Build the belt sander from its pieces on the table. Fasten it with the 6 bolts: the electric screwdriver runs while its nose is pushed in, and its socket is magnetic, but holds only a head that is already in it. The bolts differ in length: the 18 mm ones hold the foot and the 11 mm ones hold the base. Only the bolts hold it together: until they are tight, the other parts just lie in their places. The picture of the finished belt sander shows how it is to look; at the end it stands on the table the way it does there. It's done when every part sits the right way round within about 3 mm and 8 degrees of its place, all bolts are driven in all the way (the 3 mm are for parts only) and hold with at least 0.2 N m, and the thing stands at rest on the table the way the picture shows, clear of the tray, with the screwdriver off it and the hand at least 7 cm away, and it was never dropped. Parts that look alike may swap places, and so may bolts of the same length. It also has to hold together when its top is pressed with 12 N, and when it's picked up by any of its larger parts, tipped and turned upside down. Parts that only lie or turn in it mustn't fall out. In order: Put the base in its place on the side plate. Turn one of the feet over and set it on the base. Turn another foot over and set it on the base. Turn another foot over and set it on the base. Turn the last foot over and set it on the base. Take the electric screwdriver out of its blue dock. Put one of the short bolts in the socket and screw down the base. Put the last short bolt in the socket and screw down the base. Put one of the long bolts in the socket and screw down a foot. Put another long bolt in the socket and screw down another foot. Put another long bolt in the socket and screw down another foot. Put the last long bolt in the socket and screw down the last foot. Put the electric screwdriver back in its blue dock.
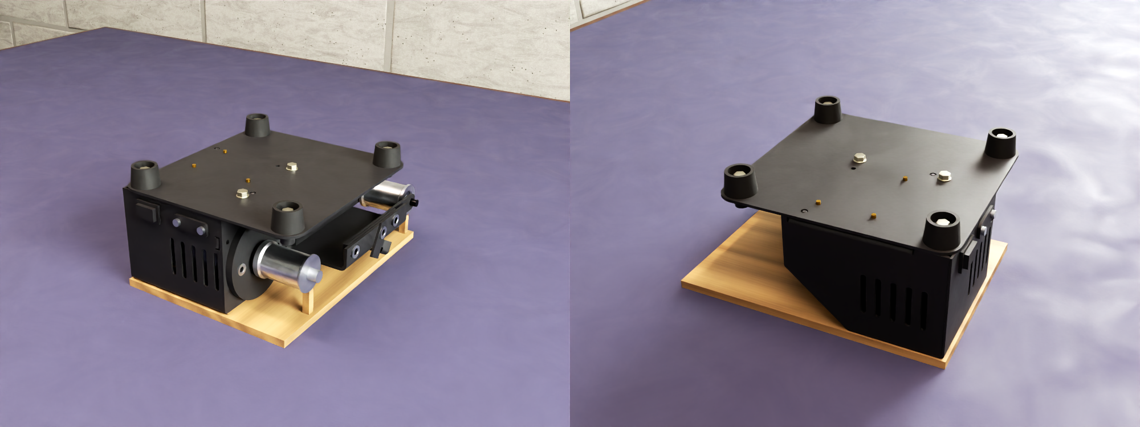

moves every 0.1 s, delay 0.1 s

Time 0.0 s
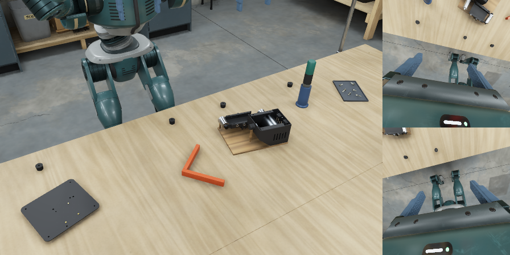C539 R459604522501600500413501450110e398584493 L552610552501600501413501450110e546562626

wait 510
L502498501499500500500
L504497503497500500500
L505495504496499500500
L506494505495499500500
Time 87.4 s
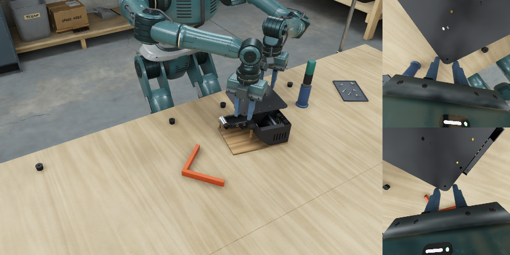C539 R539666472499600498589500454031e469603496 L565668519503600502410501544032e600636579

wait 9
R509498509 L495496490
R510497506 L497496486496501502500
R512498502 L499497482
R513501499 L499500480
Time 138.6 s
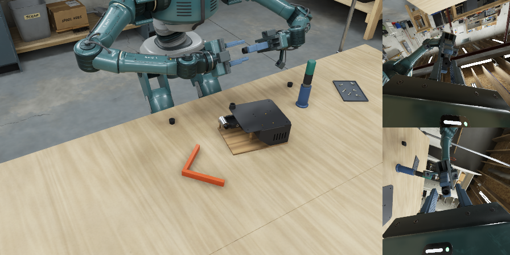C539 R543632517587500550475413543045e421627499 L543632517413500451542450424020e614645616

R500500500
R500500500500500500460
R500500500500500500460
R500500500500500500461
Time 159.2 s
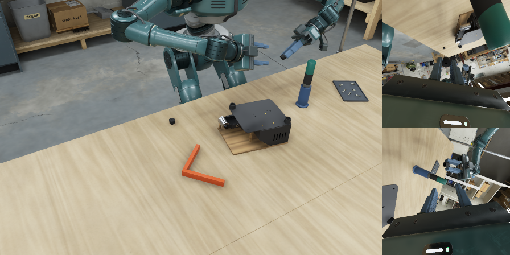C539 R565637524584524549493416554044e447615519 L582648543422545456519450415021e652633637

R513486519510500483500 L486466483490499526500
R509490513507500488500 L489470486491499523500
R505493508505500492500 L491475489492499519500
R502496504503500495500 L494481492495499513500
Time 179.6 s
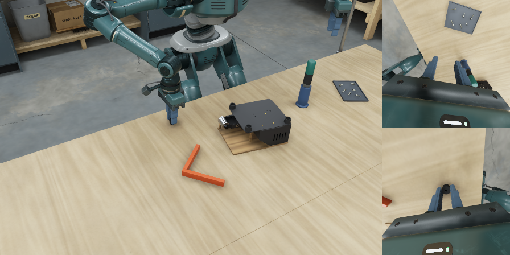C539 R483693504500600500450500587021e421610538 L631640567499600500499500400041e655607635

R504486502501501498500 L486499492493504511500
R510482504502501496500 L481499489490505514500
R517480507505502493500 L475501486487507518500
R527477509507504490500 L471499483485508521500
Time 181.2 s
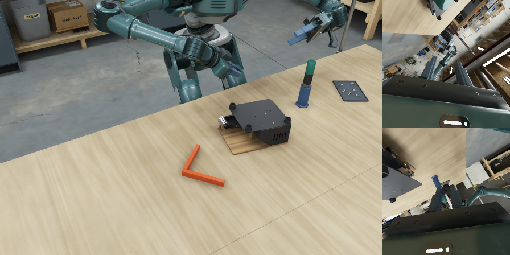C539 R545652525574553543468471590021e435608526 L585633541414512451517416449045e649641641

R544470517517503484500e522509486 L491498495492500507500
R544472516517503484500 L495499497495500504500
R542473515517503484500 L498499499
R538475513516502486500
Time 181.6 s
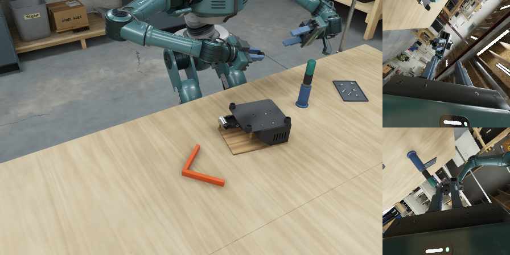C539 R563639531584522549463457583021e445614520 L583632540413501451524413456045e646647640

R532479510513501488500 L500500500
R525484507510501491500
R517490505507501494500
R510494503504501496500
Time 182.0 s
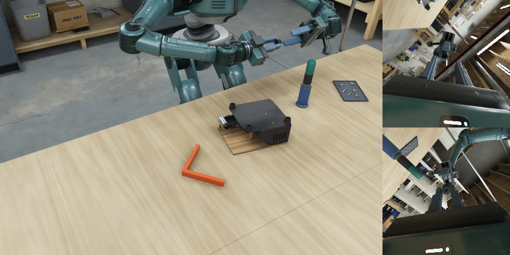C539 R574632534587502550458450576021e453622517 L583632540413502451523413456045e646647640

hold
hold
hold
R500500500
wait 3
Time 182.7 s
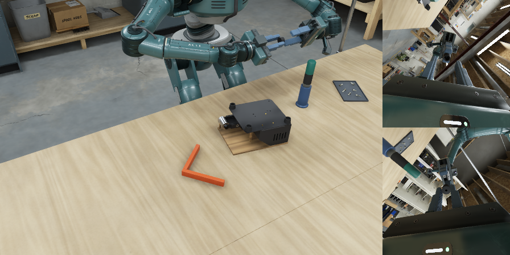C539 R575632535587500549457450575021e454623517 L583632540413502451523413456045e646647640

hold
L499500499
L498500499
L495500497
L493499496
L491499494499500501500
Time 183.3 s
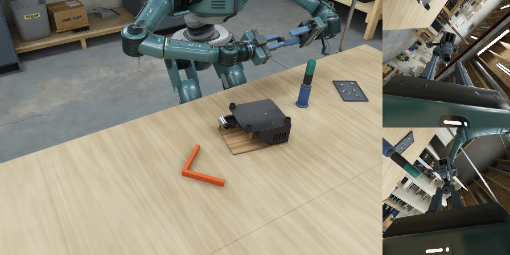C539 R575632535587500549457450575021e454623517 L581632539413502451523413456045e645647638

L490499494
L491500494
L492499495
L494500496
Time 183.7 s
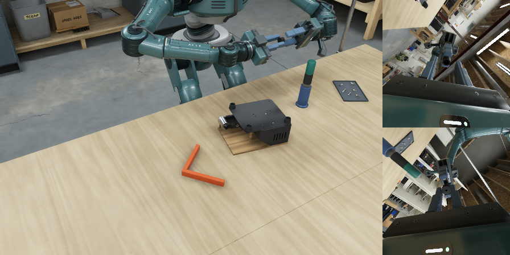C539 R575632535587500549457450575021e454623517 L577632536413500451524413457045e644648635

L496500498
L498500499
hold
hold
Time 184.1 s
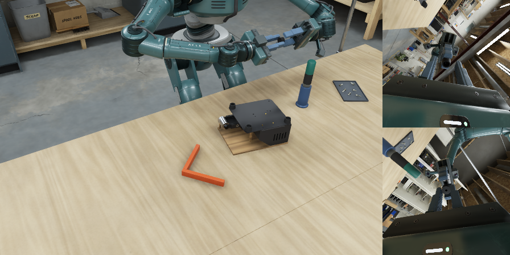C539 R575632535587500549457450575021e454623517 L576632536413500451524413457045e644649634

L500500500500500500460
L500500500500500500460
L500500500500500500460
hold
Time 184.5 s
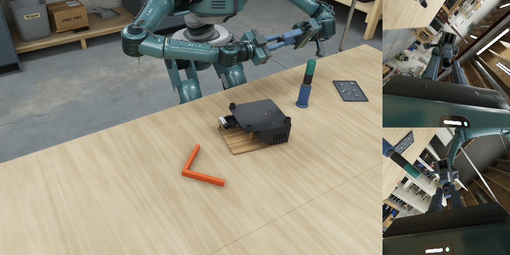C539 R575632535587500549457450575021e454623517 L576632536413500451524413457022e644649634

hold
hold
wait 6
R500500500500500500520
hold
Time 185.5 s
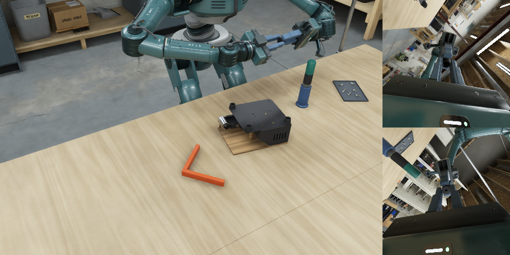C539 R575632535587500549457450575026e454623517 L576632536413500451524413457020e644649634

hold
hold
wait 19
R497500499 L502500502
R494500497 L504500502501500499500
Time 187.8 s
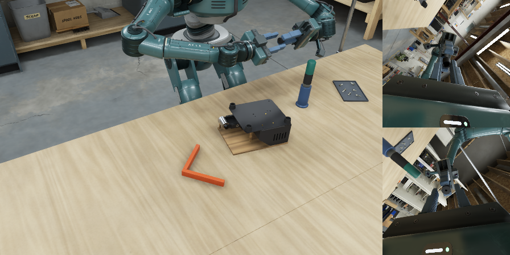C539 R575632535587500549457450575041e454623517 L576632536413500451524413457020e644648634

R490500494498500500500 L505501501502500497500
R486501492496499501500e489489502 L503504498503500495500
R481502489492499502500 L501508494506500490500
R477503485487499504500 L498512490508500486500
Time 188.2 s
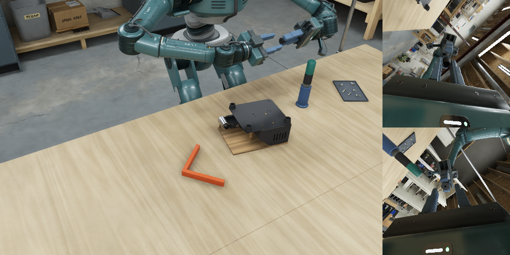C539 R570632532587504550457453577041e449620519 L577633536413507451519414453020e646644633

R474505484481498505500 L494515484511500481500
R474507484477497506500 L491517480513500477500
R473507483475495507500 L491518477514500475500
R473506482474494508500 L491519477515500475500e493459455
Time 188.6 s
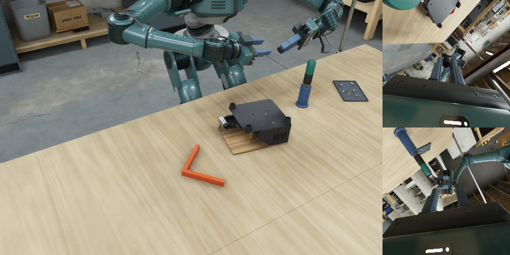C539 R559634525584525549458474587041e441612522 L574640528420540455494421439020e648630619

R472507481474493509500 L491519477515499475500
R471507481474491509500 L491519478514499474500
R471507481474489509500 L491519480514500474500
R471506481475488509500 L493519481515500474500
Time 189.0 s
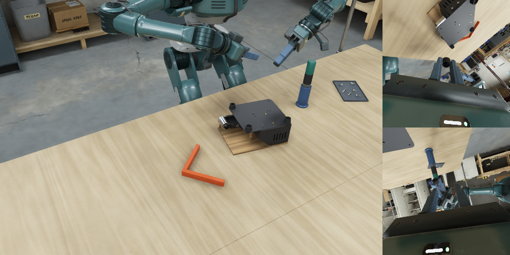C539 R547637518573553543449502586041e437606524 L570649518443576468468443424020e639615598

R470506482476487510500 L494521482515500475500
R469505482477486510500e497489503 L495523484514500475500
R470504481478485511500 L495524486513500476500
R471504481479484512500 L496523489511500479500
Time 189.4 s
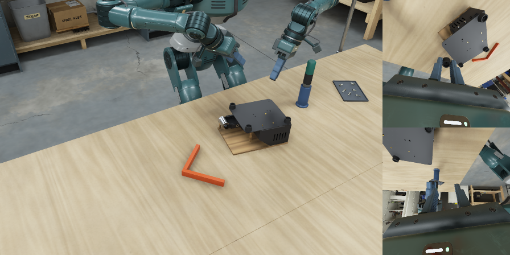C539 R534639510556576532431522569041e436602525 L568659511476596487452477415020e619606581

R471504481480483512500 L498521491509500483500
R471504481482482513500 L499517494507500488500
R470504481483482514500 L499512497504500493500
R469504481484481514500 L499508498502500496500
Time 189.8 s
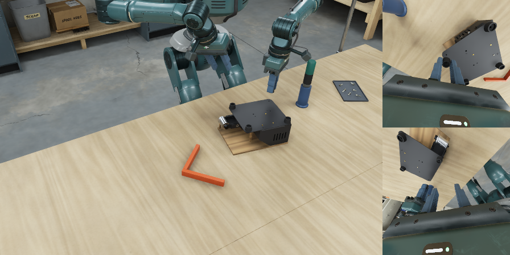C539 R521641502533592519412523542041e436599525 L567667508499600500450499414020e604607574

R470503482486481514500e502492500 L499504499
R472503483488482514500
R476502485490485513500
R481502488492488510500
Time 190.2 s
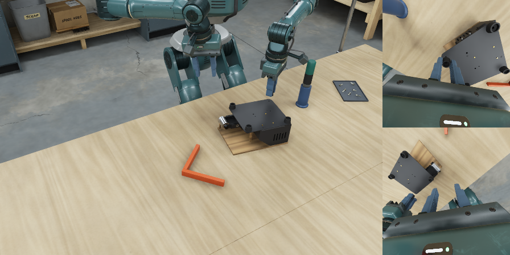C539 R508642495510599506401509512041e437597525 L567668507501600501450501414020e603607573

R487501492495492507500
R493500496497495504500
R497500498
hold
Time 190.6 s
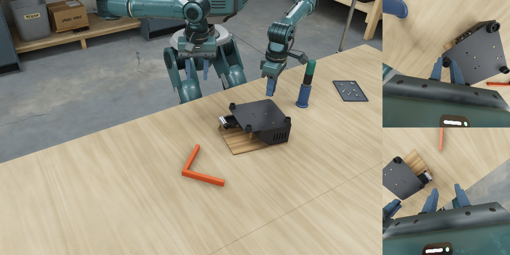C539 R503642492501600499400501501041e437597526 L567668507501600501450501414020e603607573

R500500500500500501500
R501500500
hold
hold
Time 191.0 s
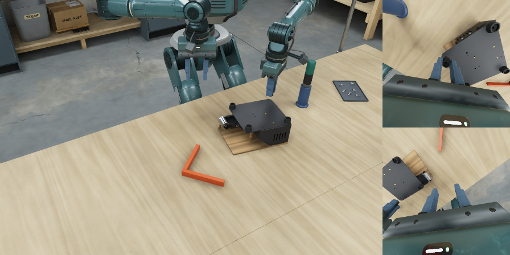C539 R503642492500600499400500501041e437597525 L567668507501600501450501414020e603607573

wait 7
L500502500
L500504500
L499506500
L499508500
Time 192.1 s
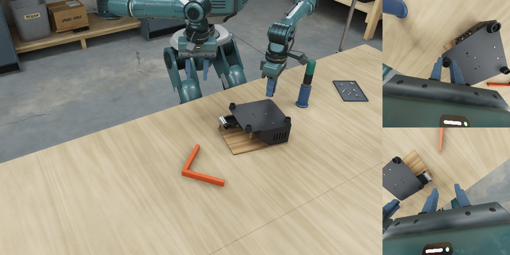C539 R503642492500600499400500501041e437597525 L567670507501600501450501414020e603608573

L499509501
L499510501
L499509501e499501500
Re499499501 L500506500
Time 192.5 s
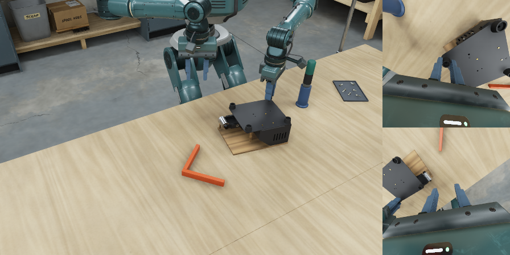C539 R503642492500600499400500501041e437596525 L566674508501600501450501414020e602610573

L500504500e499500500
Re500504501 L500503500500500500516
R500499500 Le500497500
hold
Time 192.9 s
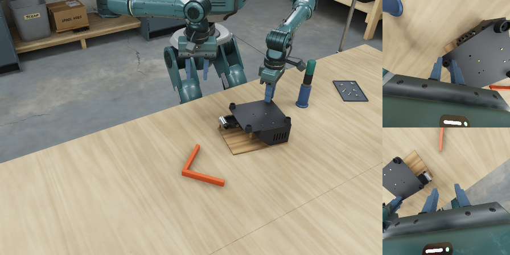C539 R503643492500600499400500501041e437596525 L566675508501600501450501414029e602611573

hold
hold
hold
hold
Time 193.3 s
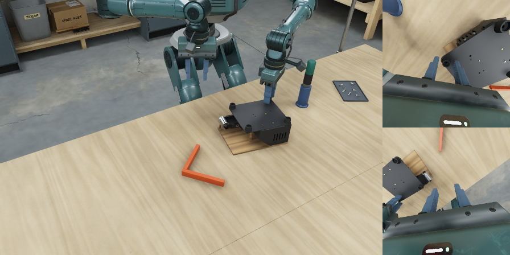C539 R503643492500600499400500501041e437596525 L566675508501600501450501414036e602610573

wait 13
R501500500
R505500502 L500498500
R511500504500499500503 L500494500
R519500507 L501490500
R528501511500498500500 L502485500500501500500
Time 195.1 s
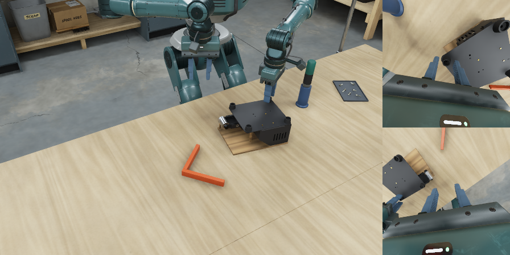C539 R508643493500600499400500500044e440595524 L566673508501600501450501414036e603609573

R536500515500497499500 L505479502500504500500
R541499517500497499503 L509474504500507500500
R545499517500497500500e535490487 L515470506500510500500
R547499517500497500500 L519467509500513500500
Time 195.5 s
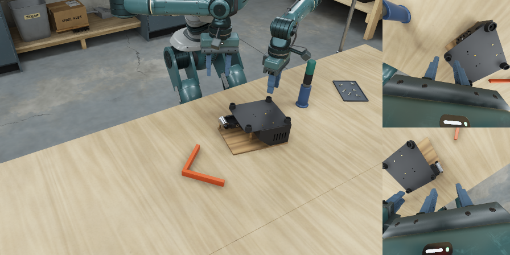C539 R525642500500600499400500495047e453592518 L570662509501600500441501419036e607603575

R547499518500497500500 L523463512500517500500
R545499520500496500504 L527463513501519500500
R546498520500496499500 L531464514501520500500e523480516
R546497519500497499500 L535468515500521500500
